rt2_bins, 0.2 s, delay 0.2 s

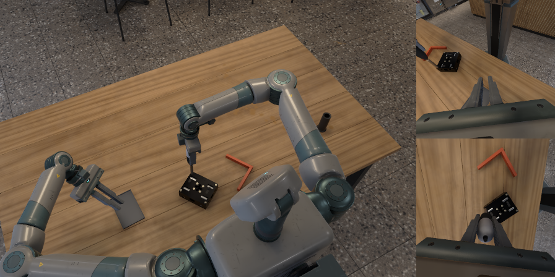R 533 -2 179, 0 0 -100, -99 16 0, 35. L 465 322 182, -49 -47 -73, -71 71 2, 15. Base. Camera -162 278 1403, 50 -26 -83, -45 -90 1

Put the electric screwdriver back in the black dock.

0 129 125 140 128 128 128 206 128 128 128 128 128 128 225 128 128 128
